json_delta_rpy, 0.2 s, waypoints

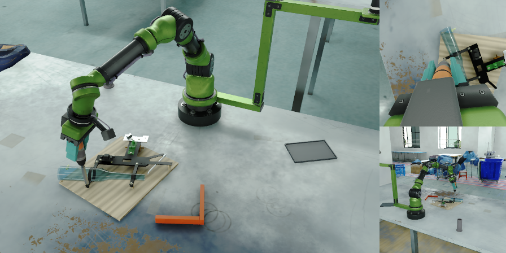R 514 -151 161, 4 -31 -95, -100 -10 0, 35. Camera 1054 430 787, -73 -33 -60, -41 91 0

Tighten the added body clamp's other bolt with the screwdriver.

{"arm": {"position": {"x": -0.2, "y": -0.4, "z": 0.5}, "grip": 0.27}}
